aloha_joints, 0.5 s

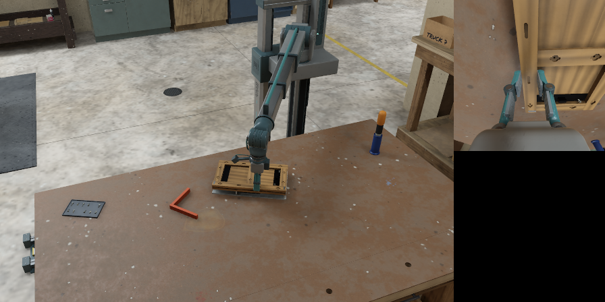R joints 35 85 241 240 0 -85 -98, 817 -535 58, -1 0 -100, -89 45 1, 28. Torso joints 640. Base. Camera 2143 -1089 1209, -79 25 -56, 32 95 -2
[0.609, 1.480, 0.241, 0.240, -0.002, -1.489, -1.712, 0.29, 0.640, 0.000, 0.000, 0.000]

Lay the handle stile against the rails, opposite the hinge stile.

[0.609, 1.474, 0.240, 0.240, -0.002, -1.483, -1.712, 0.19, 0.640, 0.000, 0.000, 0.000]
